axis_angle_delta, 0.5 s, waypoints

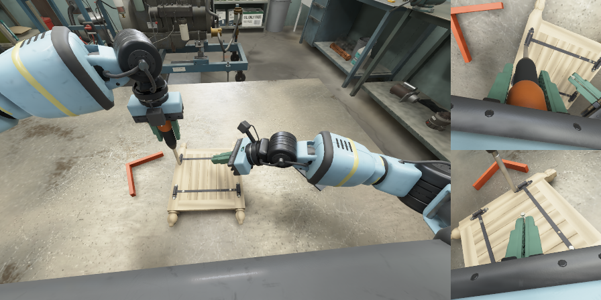R 498 -3 843, 28 81 -51, 91 -39 -11, 2. L 525 125 938, 0 1 -100, 6 -100 -1, 37. Base. Head -5 52. Camera 199 -7 1270, 62 -5 -79, -9 -100 0

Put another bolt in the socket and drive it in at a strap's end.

right position: 1.8 6.5 -2.5; rotation: 0.08 -0.93 0.37 7.5; gripper: 0.0
left position: 0.0 0.0 -0.8; rotation: -0.99 -0.10 -0.06 0.9; gripper: 0.0
base: 0.0 0.0 0.0
